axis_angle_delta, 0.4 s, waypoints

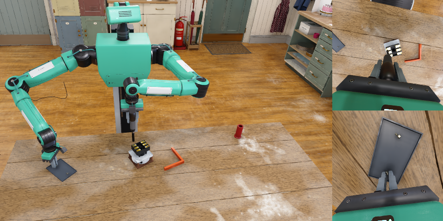R 518 -422 15, 0 1 -100, 95 -30 0, 8. L 515 20 296, -1 1 -100, 1 100 1, 34. Base. Camera 1636 -33 1166, -80 16 -58, 16 99 5

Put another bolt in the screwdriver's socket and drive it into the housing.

right position: -0.1 0.0 -0.2; rotation: -0.93 0.37 -0.02 0.5; gripper: 1.3
left position: 0.0 0.0 0.1; gripper: 2.5
base: 0.0 0.0 0.0
